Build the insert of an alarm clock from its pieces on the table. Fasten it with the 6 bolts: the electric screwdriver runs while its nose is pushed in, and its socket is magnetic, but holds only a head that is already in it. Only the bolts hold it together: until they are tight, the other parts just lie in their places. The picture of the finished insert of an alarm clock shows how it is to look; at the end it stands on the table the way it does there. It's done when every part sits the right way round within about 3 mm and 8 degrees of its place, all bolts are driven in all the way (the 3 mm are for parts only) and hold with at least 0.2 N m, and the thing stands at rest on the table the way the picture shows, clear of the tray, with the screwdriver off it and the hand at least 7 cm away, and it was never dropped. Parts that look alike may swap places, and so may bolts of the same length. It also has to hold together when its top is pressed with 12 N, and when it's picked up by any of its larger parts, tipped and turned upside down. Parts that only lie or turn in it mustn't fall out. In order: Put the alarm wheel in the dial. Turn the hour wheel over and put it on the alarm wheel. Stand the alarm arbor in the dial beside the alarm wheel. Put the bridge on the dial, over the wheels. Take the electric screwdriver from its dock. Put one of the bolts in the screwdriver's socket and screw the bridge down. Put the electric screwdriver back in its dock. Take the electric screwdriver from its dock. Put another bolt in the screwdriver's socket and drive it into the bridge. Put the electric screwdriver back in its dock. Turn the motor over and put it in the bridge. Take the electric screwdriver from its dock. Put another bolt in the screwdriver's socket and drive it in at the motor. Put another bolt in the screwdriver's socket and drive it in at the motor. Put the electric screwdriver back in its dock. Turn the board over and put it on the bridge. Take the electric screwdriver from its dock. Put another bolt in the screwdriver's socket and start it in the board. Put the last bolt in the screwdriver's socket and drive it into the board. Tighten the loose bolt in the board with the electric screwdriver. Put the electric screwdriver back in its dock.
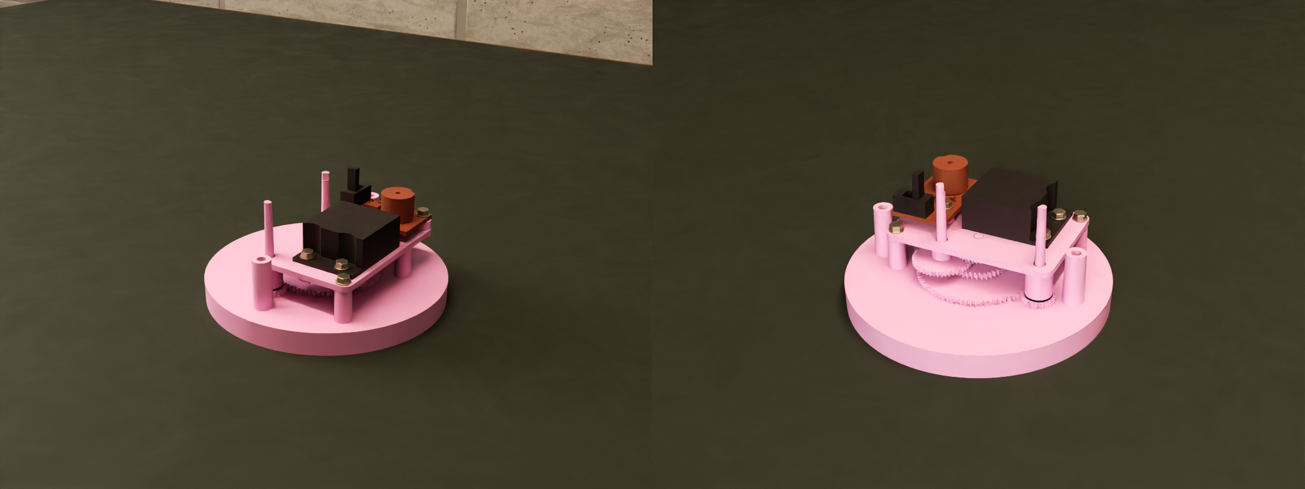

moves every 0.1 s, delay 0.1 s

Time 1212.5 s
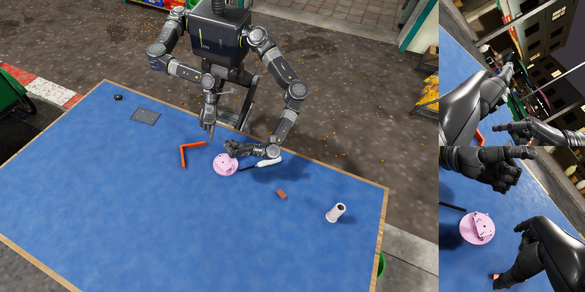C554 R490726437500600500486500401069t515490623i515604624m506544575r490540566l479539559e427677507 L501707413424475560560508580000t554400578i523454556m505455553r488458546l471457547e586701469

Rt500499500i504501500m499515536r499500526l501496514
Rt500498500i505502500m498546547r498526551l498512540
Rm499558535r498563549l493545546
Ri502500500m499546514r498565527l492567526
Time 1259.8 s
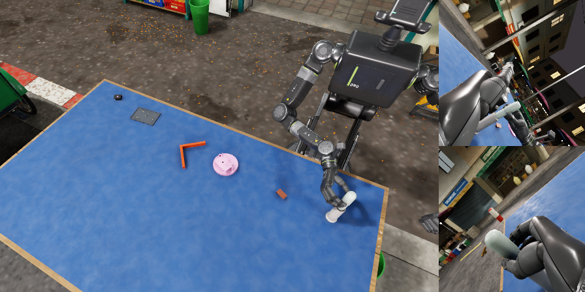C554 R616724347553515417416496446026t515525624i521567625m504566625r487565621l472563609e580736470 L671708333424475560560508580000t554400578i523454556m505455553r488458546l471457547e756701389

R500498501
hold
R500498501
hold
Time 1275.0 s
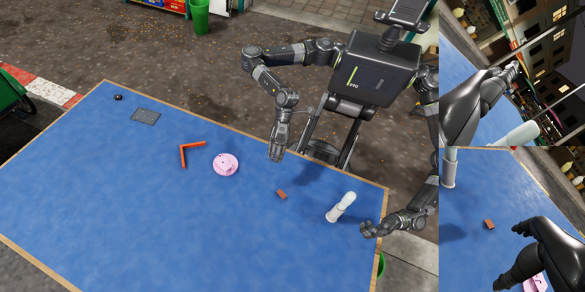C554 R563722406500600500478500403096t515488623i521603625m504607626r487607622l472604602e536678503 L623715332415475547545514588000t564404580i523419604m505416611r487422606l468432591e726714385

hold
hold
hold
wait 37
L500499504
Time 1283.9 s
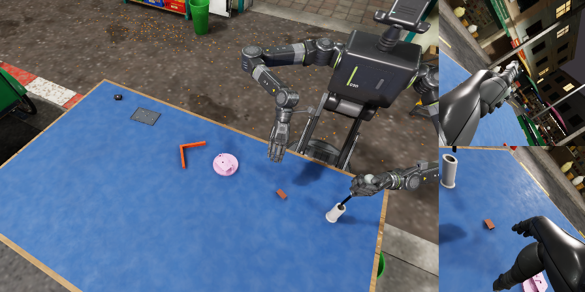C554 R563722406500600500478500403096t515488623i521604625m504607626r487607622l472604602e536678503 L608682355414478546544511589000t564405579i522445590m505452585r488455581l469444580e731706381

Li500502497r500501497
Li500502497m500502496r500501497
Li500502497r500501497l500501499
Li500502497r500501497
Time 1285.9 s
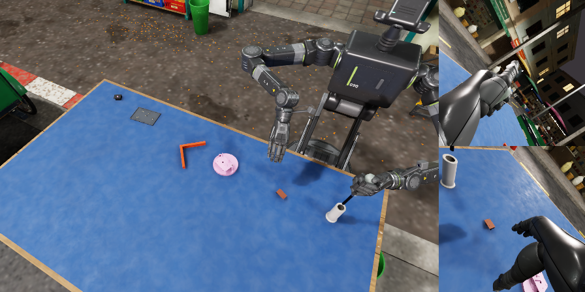C554 R563722406500600500478500403096t515488623i521604625m504607626r487607622l472604602e536678503 L608681355414478546544512589000t565405579i522450587m505457582r489461578l470449577e731706381

Lm500501495
hold
hold
Li500502496l500501499
Lr500501496
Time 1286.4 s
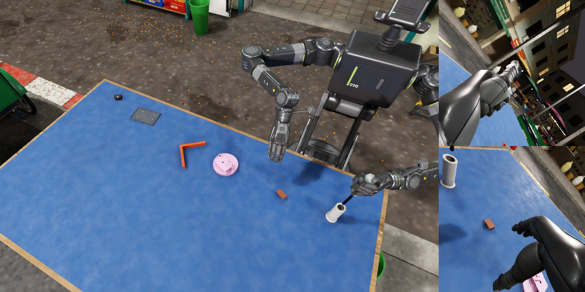C554 R563722406500600500478500403096t515488623i521604625m504607626r487607622l472604602e536678503 L608681355414478546544512589000t565405579i522451587m505458582r489461577l470449577e731706381

hold
Ll501501499
hold
Lm500501495
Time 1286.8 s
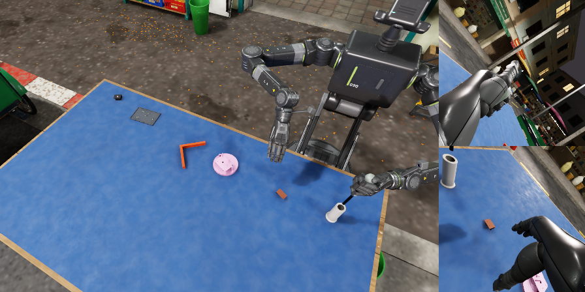C554 R563722406500600500478500403096t515488623i521604625m504607626r487607622l472604602e536678503 L608681355414478546544512589000t565405579i522451587m505458581r489462577l471450576e731706381

Li500502496l500501499
hold
Lr500500496
hold
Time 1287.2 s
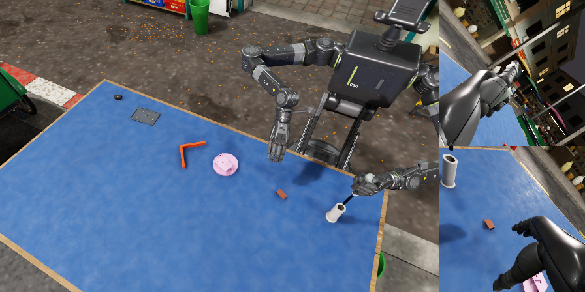C554 R563722406500600500478500403096t515488623i521604625m504607626r487607622l472604602e536678503 L608681355414478546544512589000t565405579i522452587m505459581r489462576l471450576e731706381

Lr500500496
Ll500501499
hold
Lr500500496
hold
Ll500501498
Li500502496
hold
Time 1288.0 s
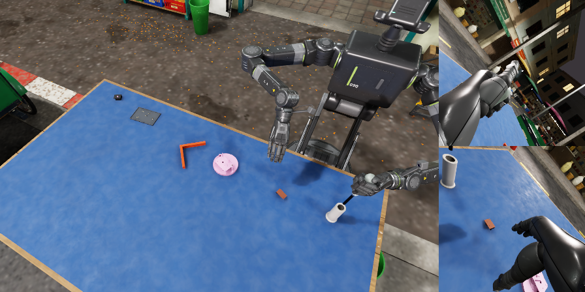C554 R563722406500600500478500403096t515488623i521604625m504607626r487607622l472604602e536678503 L608681355414478546544512589000t565405579i522452587m505459581r489463576l471451576e731706381

Lr500500496
hold
Li500502495
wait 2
Lm500500495
hold
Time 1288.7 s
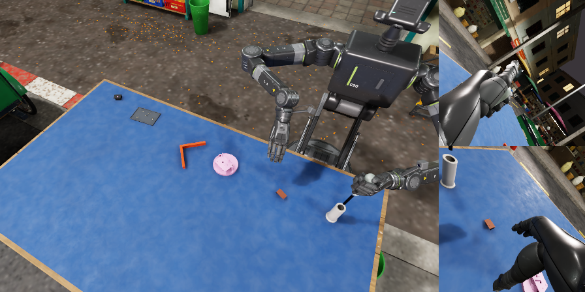C554 R563722406500600500478500403096t515488623i521604625m504607626r487607622l472604602e536678503 L608681355414478546544512589000t565405579i522453586m505459580r489463575l471451576e731706381

hold
Lr500500496
Lm500500495
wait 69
B500496500
B501490500
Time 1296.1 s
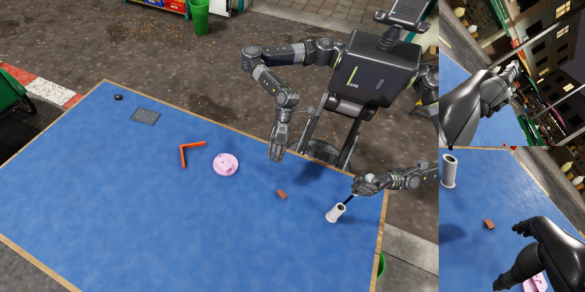C554 R563722406500600500478500403096t515488623i521604625m504607626r487607622l472604602e536678503 L608681355414478546544512589000t565405579i522453586m505460580r489463575l471452575e731706382

B501483500
B501476500
B502469500
B503463500
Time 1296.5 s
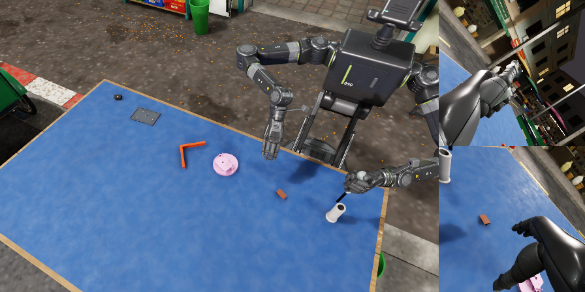C554 R553722410499600500478500403096t515488623i521604625m504607626r487607622l472604602e527678507 L599681359414478546544512589000t565405579i522453586m505460580r489463575l471452575e722706386

B503459500
B503454500
B503448500
B503444500
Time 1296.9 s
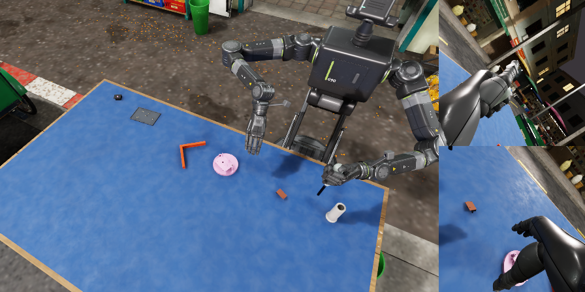C554 R532722419499600500478500403096t515488623i521604625m504607626r487607622l472604602e508678515 L577681368414478546544512589000t565405579i522453586m505460580r489463575l471452575e703706394

B503441500
B504438500
B504435500
B504434500
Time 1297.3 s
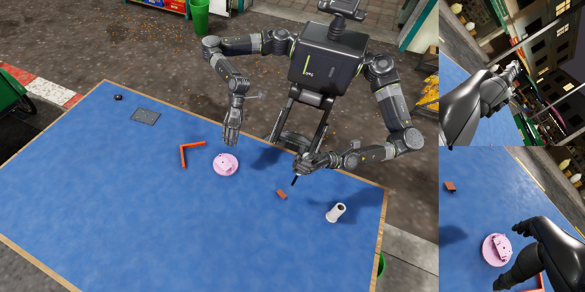C554 R510722430500600500478500403096t515488623i521604625m504607626r487607622l472604602e483678527 L555681379414478546544512589000t565405579i522453586m505460580r489463575l471452575e678706406

B505434499
B505434499
B504434500
B504436500
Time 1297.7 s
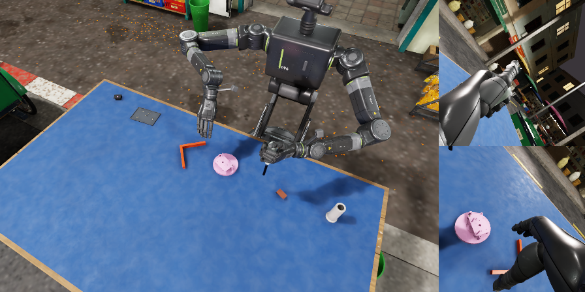C554 R483723442500600500477500403096t515488623i521604625m504607626r487607622l472604602e457678539 L528682391414478546544512589000t565405579i522453586m505460580r489463575l471452575e651706418

B504437500
B504440500
B504443500
B503447500
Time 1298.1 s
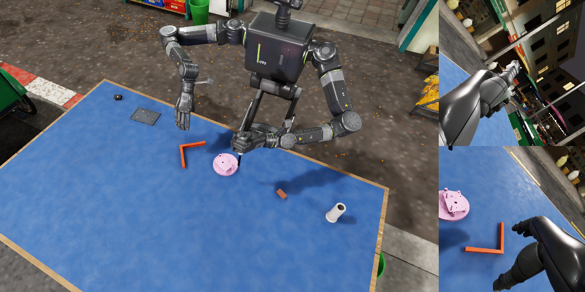C554 R458722453500600500477500403096t515488623i521604625m504607626r487607622l472604602e432678550 L503681402414478546544512589000t565405579i522453586m505460580r489463575l471452575e627706429

B503451500
B503457500
B502462500
B502468500
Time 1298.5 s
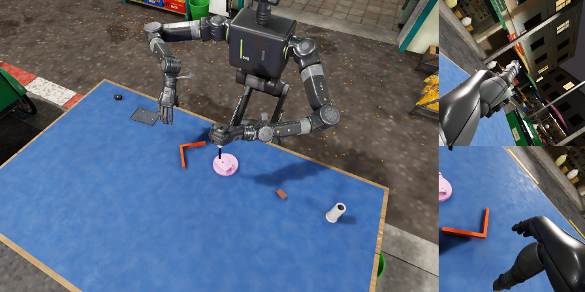C554 R440723461500600500477500403096t515488623i521604625m504607626r487607622l472604602e414678558 L485681410414478546544512589000t565405579i522453586m505460580r489463575l471452575e609706437

B502474500
B501481500
B500487500
B500494500
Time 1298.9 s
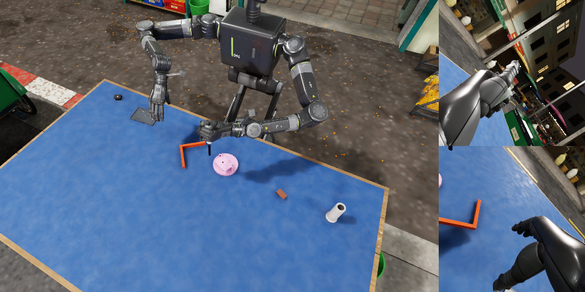C554 R432723465500600500477500403096t515488623i521604625m504607626r487607622l472604602e406678562 L477681414414478546544512589000t565405579i522453586m505460580r489463575l471452575e601706441

hold
hold
hold
hold
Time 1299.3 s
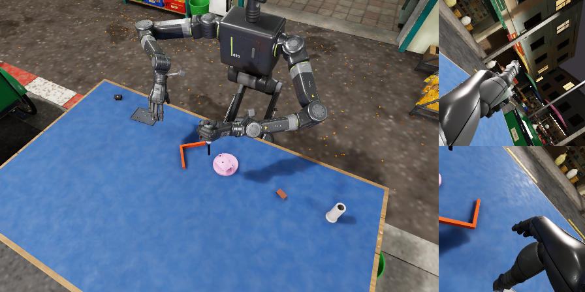C554 R432722465500600500478500403096t515488623i521604625m504607626r487607622l472604602e406678562 L477681414414478546544512589000t565405579i522453586m505460580r489463575l471452575e601706441

hold
hold
hold
hold
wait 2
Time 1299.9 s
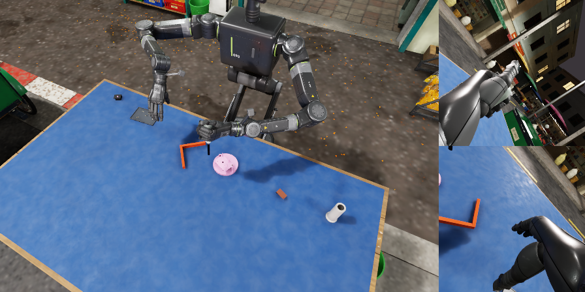C554 R432722465500600500477500403096t515488623i521604625m504607626r487607622l472604602e406678562 L477681414414478546544512589000t565405579i522453586m505460580r489463575l471452575e600706441

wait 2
Ri499502499m500495500r500499500
Ri497502499m500474496r500481501l501495503
Ri496502499m501449478r501448487l503467506
Ri495502499m502446455r502439462l507440489
Ri497502499m502466459r503457447l507443459
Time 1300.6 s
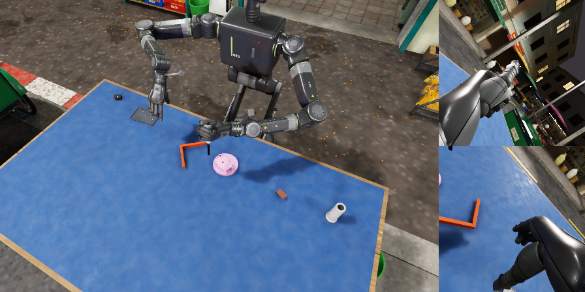C554 R432722465500600500477500403074t515488623i516605624m505549593r489547597l477555602e406678562 L477681414414478546544512589000t565405579i522453586m505460580r489463575l471452575e600706441

Rr502484458l503470454
Rr501498480l501494469
Rm500499494l500501492
Rm500500495l501500498
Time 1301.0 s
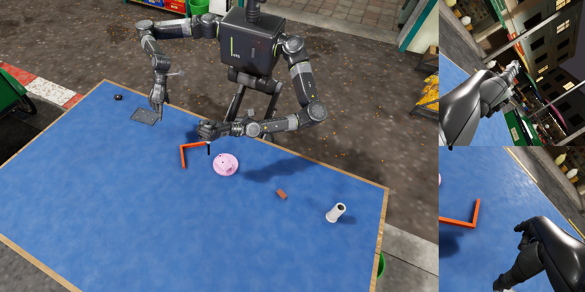C554 R432722465500600500477500403071t515488623i515606624m506544578r490540567l478538562e406678562 L477681414414478546544512589000t565405579i522453586m505460580r489463575l471452575e600706441

Rl501500498
hold
hold
R500499501t500507502i500498501l500501499
R497501504500499500500t500512502i500493502
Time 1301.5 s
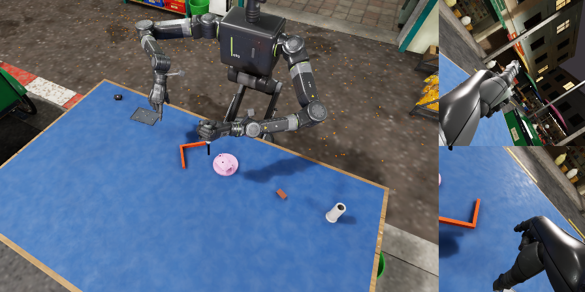C554 R432722465500600500477500403070t515489623i515605624m506544574r490540566l479539560e406678562 L477681414414478546544512589000t565405579i522453586m505460580r489463575l471452575e600706441

R492503508501497499500t500515500i499489501
R483506513502494499500t500511497i500488501
R475509517503491499500t500508493i500489495
R469514521504489498500t500505493i500490491
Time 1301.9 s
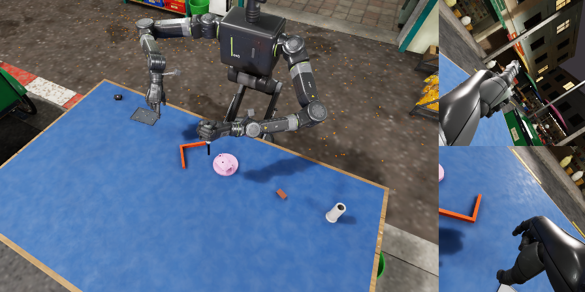C554 R425725470501600503485503401046t515506622i515590625m506544574r490540566l479539559e405678569 L477681414414478546544512589000t565405579i522453586m505460580r489463575l471452575e600706441

R466517525505488498500i500495493
R466516526505488498500t500503498i500499500
R466515526504487498500t501500498i500500498
R465514525504487498500t499500499i500499498
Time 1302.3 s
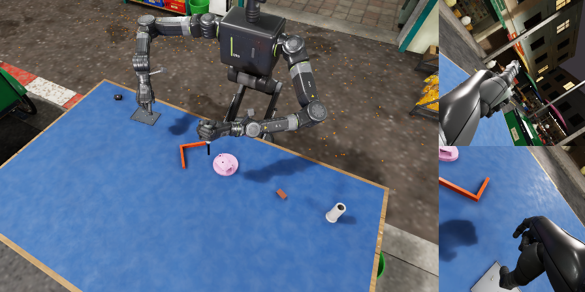C554 R410733481503599510503510401039t515510617i515585619m506544574r490540566l479539559e406679578 L477681414414478546544512589000t565405579i522453586m505460580r489463575l471452575e600706441

R466515524505487498500
R466514524505487498500t500500499
R465515526505486498500
R466515527505487498500
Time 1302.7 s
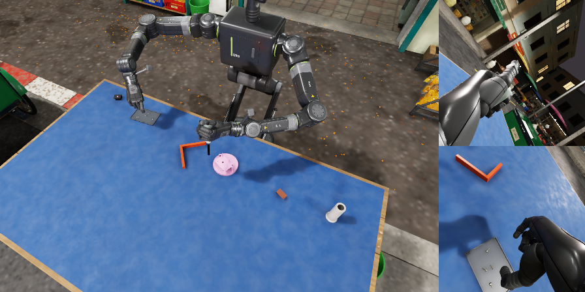C554 R393740493504598518525517405039t515510615i515584617m506544574r490540566l479539559e407680580 L477681414414478546544512589000t565405579i522453586m505460580r489463575l471452575e600706441

R467515527505487498500e499501493
R467514525504487498500
R468514521504488499500
R478517515503492500500
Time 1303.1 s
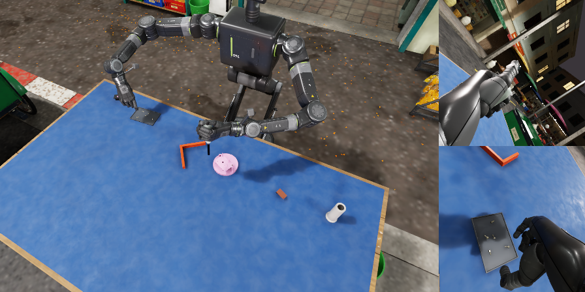C554 R381746502504597524540521411039t515510615i515584617m506544574r490540566l479539559e406682576 L477681414414478546544512589000t565405579i522453586m505460580r489463575l471452575e600707441

R488520508502495500500
R497519503
R501516501
R502508500
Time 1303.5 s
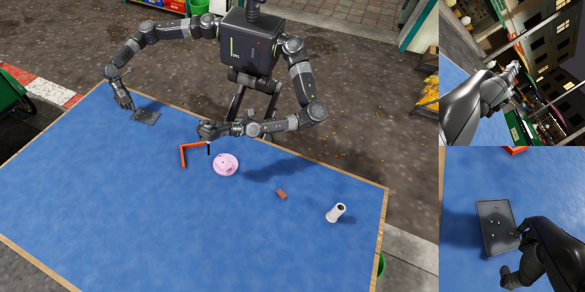C554 R378754504503597526544522413039t515510615i515584617m506544574r490540566l479539559e406685572 L477681414414478546544512589000t565405579i522453586m505460580r489463575l471452575e600707441

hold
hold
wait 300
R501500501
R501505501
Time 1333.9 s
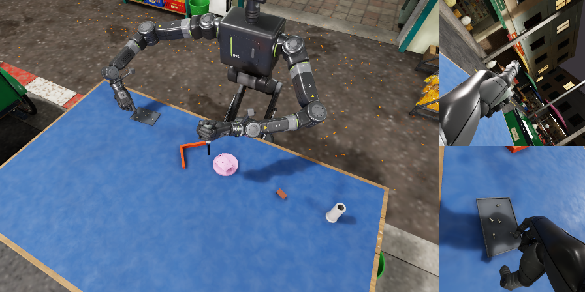C554 R378755504503597526544522413039t515510615i515584617m506544574r490540566l479539559e406685572 L477681414414479546544512589000t565405579i522453586m505460580r489463575l471452575e601706441

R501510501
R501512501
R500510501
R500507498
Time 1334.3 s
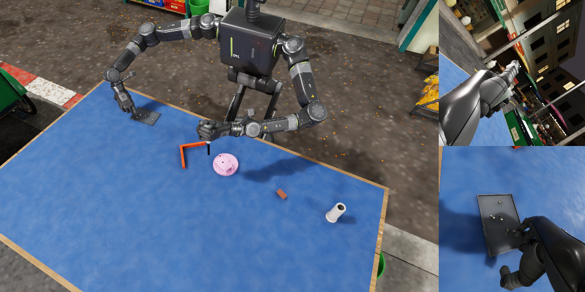C554 R378760505503597526543522413039t515510615i515584617m506544574r490540566l479539559e406687571 L477681414414478546544512589000t565405579i522453586m505460580r489463575l471452575e600707441

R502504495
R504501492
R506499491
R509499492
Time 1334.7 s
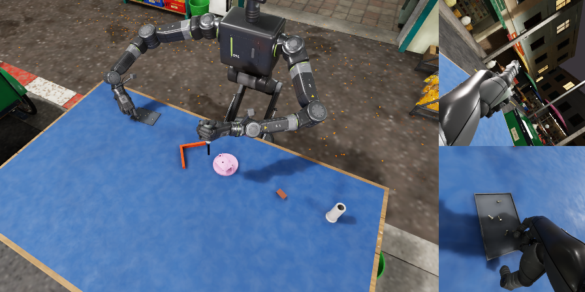C554 R379762502503597526543522413039t515510615i515583616m506544574r490540566l479539559e407688568 L477681414414478546544512589000t565405579i522453586m505460580r489463575l471452575e600707441

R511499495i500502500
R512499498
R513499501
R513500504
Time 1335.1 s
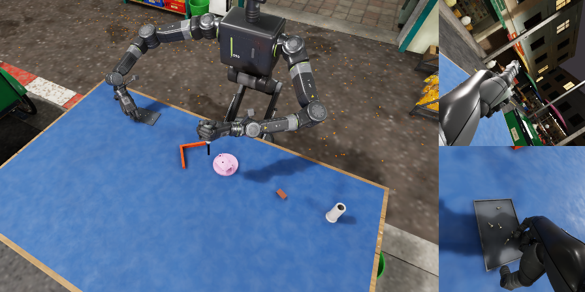C554 R383762500503597526543522413039t515510615i515584616m506544574r490540566l479539559e407688570 L477681414414478546544512589000t565405579i522453586m505460580r489463575l471452575e600707441

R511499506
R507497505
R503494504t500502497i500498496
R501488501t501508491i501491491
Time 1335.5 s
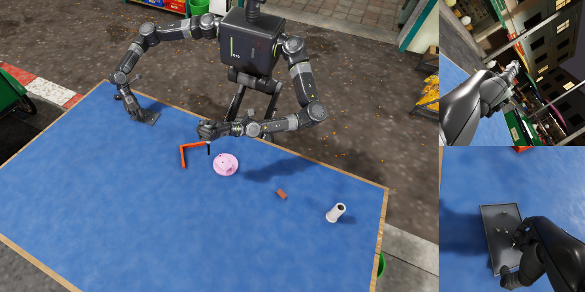C554 R386761502502597526543522413039t515510614i515584615m506544574r490540566l479539559e407687573 L477681414414478546544512589000t565405579i522453586m505460580r489463575l471452575e600707441

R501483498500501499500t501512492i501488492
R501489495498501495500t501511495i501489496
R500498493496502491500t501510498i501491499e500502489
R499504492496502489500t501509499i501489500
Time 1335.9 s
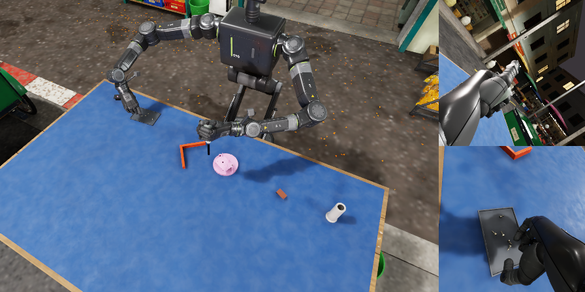C554 R386758500509597523543517412019t517523607i517570608m506544574r490540566l479539559e406687572 L477681414414478546544512589000t565405579i522453586m505460580r489463575l471452575e600707441

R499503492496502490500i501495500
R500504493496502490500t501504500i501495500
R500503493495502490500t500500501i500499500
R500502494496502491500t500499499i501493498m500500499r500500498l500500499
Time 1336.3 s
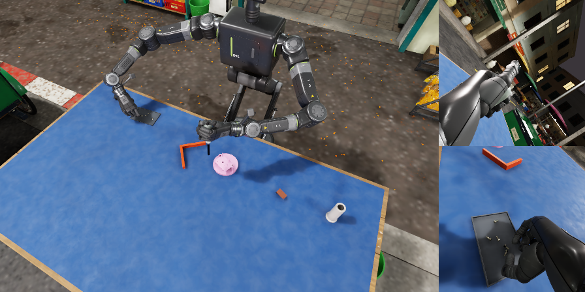C554 R386760496525595516542505410009t518530606i518564608m506544574r490540566l479539559e407691565 L477681414414478546544512589000t565405579i522453586m505460580r489463575l471452575e600707441

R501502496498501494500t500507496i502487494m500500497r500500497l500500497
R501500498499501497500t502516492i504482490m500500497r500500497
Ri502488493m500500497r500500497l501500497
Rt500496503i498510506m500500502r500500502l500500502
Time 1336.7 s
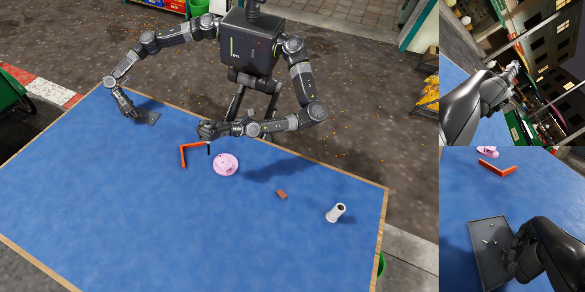C554 R386760495531594514541500409000t518539602i520551602m506543571r490540563l479539556e408693562 L477681414414478546544512589000t565405579i522453586m505460580r489463575l471452575e600707441

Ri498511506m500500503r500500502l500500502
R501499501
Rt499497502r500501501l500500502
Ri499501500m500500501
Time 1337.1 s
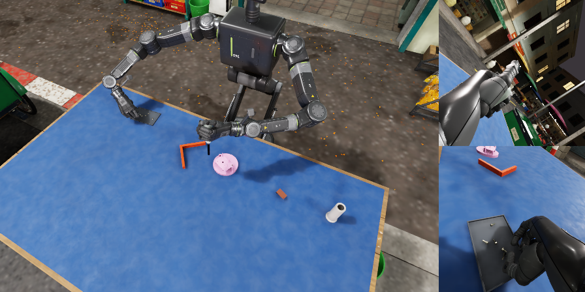C554 R386760495531594514541500409005t518532606i519561608m506543574r490540565l479539559e408693562 L477681414414478546544512589000t565405579i522453586m505460580r489463575l471452575e600707441

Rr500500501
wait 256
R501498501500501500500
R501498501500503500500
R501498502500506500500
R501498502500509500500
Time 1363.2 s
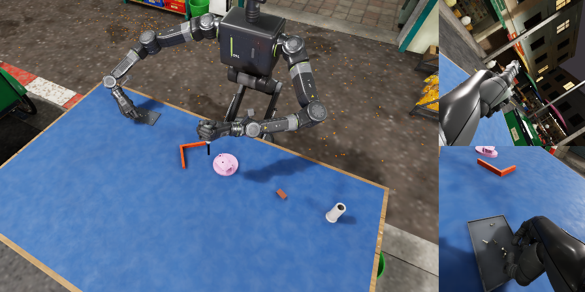C554 R386760495531594513539500408005t517532606i518562608m506543574r490540566l478539560e408693564 L477681414414478546544512589000t565405579i522453586m505460580r489463575l471452575e600707441

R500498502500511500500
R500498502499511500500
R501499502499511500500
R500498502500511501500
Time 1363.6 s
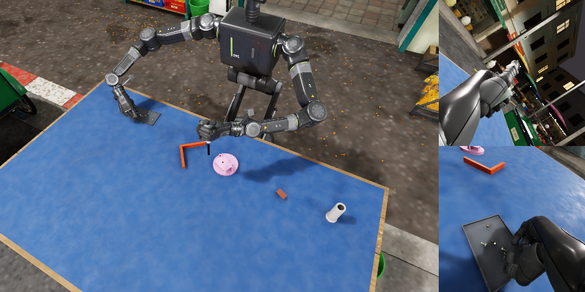C554 R385760496533594507522500402005t517532606i518562608m506543574r490540566l478539560e407691571 L477681414414478546544512589000t565405579i522453586m505460580r489463575l471452575e600707441

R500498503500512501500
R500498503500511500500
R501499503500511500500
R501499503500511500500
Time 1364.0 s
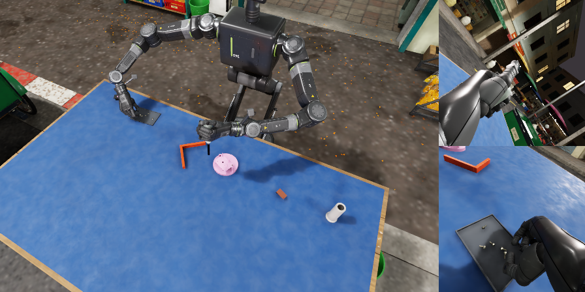C554 R385760496533594503508500400005t517532606i518562608m506543574r490540566l478539560e407689577 L477681414414478546544512589000t565405579i522453586m505460580r489463575l471452575e600707441

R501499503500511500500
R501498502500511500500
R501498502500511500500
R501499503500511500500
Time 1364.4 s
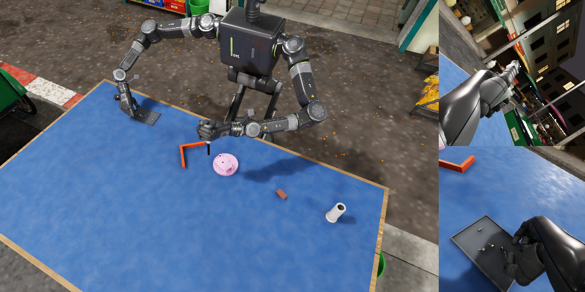C554 R385760497534594498492500400005t517532606i518562608m506543574r490540566l478539560e408687583 L477681414414478546544512589000t565405579i522453586m505460580r489463575l471452575e600707441

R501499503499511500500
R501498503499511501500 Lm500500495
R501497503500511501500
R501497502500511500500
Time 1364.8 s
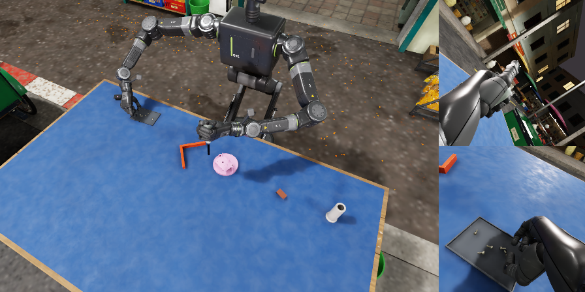C554 R385760498532594492476500403005t517532606i518562608m506543574r490540566l478539560e409685588 L477681414414478546544512589000t565405579i522453586m505460580r489463575l471452575e600706441

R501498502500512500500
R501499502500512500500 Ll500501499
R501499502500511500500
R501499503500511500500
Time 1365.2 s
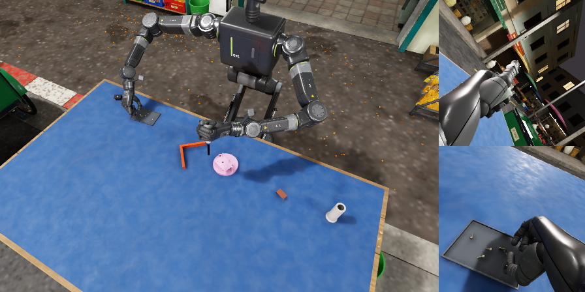C554 R385760498531594486458500409005t517532606i518562608m506543574r490540566l478539560e409683591 L477681414414478546544512589000t565405579i522453586m505460580r489463575l471452575e600706441

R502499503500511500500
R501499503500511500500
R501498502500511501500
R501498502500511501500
